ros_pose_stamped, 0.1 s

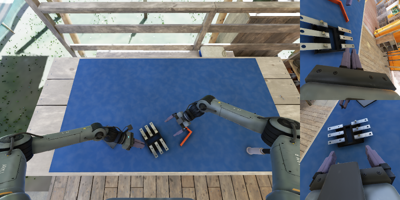R 343 -141 108, -38 64 -67, 86 50 -1, 94. L 234 51 110, -26 -82 -51, -81 -9 57, 7. Base. Head 0 68. Camera 217 0 905, 37 0 -93, 0 -100 0
right_pose: {position: {x: 0.3433, y: -0.1406, z: 0.1077}, orientation: {x: -0.457, y: -0.791, z: -0.201, w: 0.355}}
right_gripper: {position: 0.0939}
left_pose: {position: {x: 0.2336, y: 0.0511, z: 0.1101}, orientation: {x: 0.727, y: -0.473, z: 0.131, w: 0.479}}
left_gripper: {position: 0.0072}
base: {forward: 0.0000, left: 0.0000, turn_left: 0.000}
head: {pan: 0.000, tilt: 1.187}

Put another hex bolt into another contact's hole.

right_pose: {position: {x: 0.3432, y: -0.1406, z: 0.1077}, orientation: {x: -0.457, y: -0.791, z: -0.201, w: 0.355}}
left_pose: {position: {x: 0.2249, y: 0.0273, z: 0.1145}, orientation: {x: 0.635, y: -0.555, z: 0.214, w: 0.493}}
left_gripper: {position: 0.0061}
